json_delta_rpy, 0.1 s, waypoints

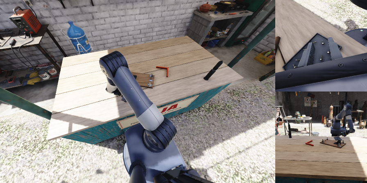R 373 20 806, -43 -78 -45, -87 49 0, 34. Base. Camera 9 132 1469, 54 -18 -82, -31 -95 0

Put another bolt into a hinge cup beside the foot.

{"arm": {"position": {"x": -7.8, "y": -8.0, "z": -5.0}, "rotation": {"roll": 0.2, "pitch": -0.7, "yaw": -0.6}, "grip": 0.12}, "base": {"forward": -0.2, "left": 0.3, "turn_left": 0.0}}
